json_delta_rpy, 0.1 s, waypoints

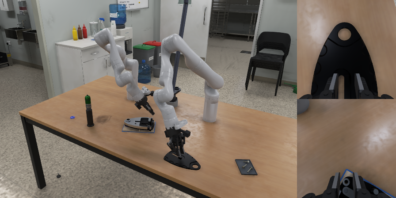R 325 15 91, -49 30 -82, 54 84 -1, 20. L 569 347 55, 5 38 -92, 99 -16 -1, 27. Camera 1561 783 844, -77 -49 -42, -54 84 0

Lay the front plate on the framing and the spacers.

{"right": {"position": {"x": 0.1, "y": 0.6, "z": -0.4}, "rotation": {"roll": 0.3, "pitch": -0.4, "yaw": 0.0}}, "left": {"position": {"x": 0.8, "y": -0.3, "z": -8.4}, "rotation": {"roll": -1.0, "pitch": -0.3, "yaw": -0.4}}}
